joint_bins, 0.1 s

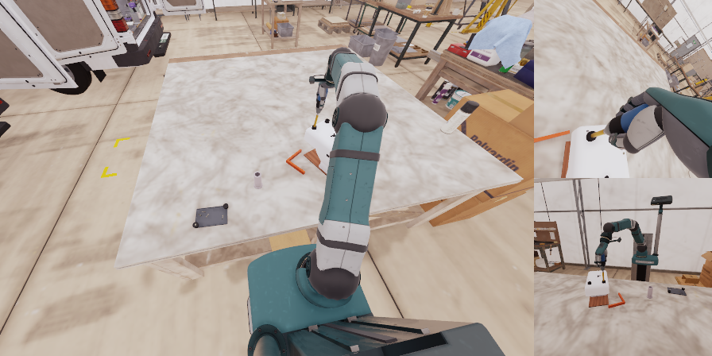R joints 19 40 59 48 -5, 726 -213 326, -9 -2 -100, 96 -26 -8, 28, tips 15 26 124, 24 70 125, 7 69 125. Torso joints 605. Base. Camera 13 160 788, 59 -10 -80, -17 -99 0

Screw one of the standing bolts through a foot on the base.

128 127 129 128 128 35 128 128 128 128 128 128 128 128 128 128 128 128 128
